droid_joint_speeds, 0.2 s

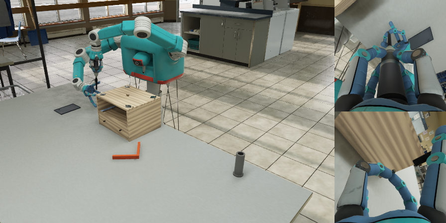R joints 52 53 -77 91 -2 41 138, 439 -84 889, 0 99 -12, 98 3 21, 0, tips 0 -6 110, 85 0 117, 0 5 110, -75 0 122. L joints 123 23 -100 77 -49 67 78, 442 -62 1064, 2 -15 -99, 98 18 -1, 22, tips 0 15 122, 17 0 122, 0 -20 122, -19 0 122. Torso joints 430. Base. Camera 1450 1383 1588, -68 -59 -43, -65 76 0

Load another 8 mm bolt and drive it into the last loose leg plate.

[0.10, 0.08, 0.00, 0.12, 0.02, -0.07, 0.10, 1.00, 0.000, 0.000, 0.000, 0.000, 0.000, 0.000, 0.000, 0.000, 0.000, 0.000, 0.000, 0.000, 0.00, 0.00, 0.00, 0.00, 0.00, 0.00, 0.00, 0.95, 0.000, 0.000, 0.000, 0.000, 0.000, 0.000, 0.000, 0.000, 0.000, 0.000, 0.000, 0.000, 0.000, 0.000, 0.000, 0.00]
